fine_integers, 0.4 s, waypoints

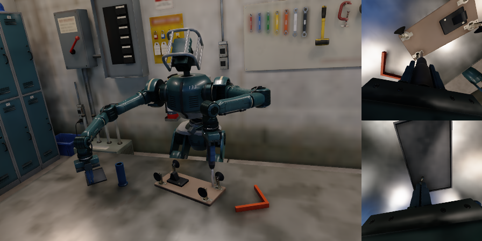R 603 -346 15, 0 0 -100, -74 68 0, 2. L 523 259 163, 2 -3 -100, -86 -51 0, 35. Base. Camera 1493 541 677, -87 -36 -32, -35 93 -10
60314,-34639,1503,-12624,28746,15,181,52278,25857,16332,27139,-15555,461,3519,0,0,0

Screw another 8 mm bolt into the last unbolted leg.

60301,-34521,1803,-12687,28723,21,40,51989,25663,15973,27365,-15703,462,0,1,1,0
